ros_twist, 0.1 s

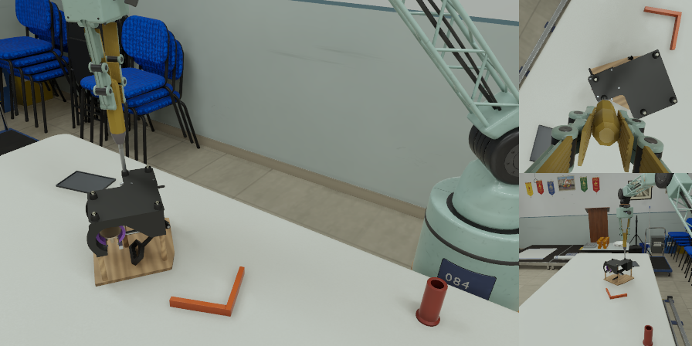R 509 -764 1130, 1 2 -100, 92 40 1, 31. Base. Camera 1096 10 1461, -73 -47 -49, -55 83 2

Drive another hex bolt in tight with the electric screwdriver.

twist: {linear: {x: -0.030, y: 0.013, z: 0.124}, angular: {x: 0.00, y: 0.00, z: 0.00}}
gripper: {position: 0.000}
cmd_vel: {linear: {x: 0.000, y: 0.000}, angular: {z: 0.00}}
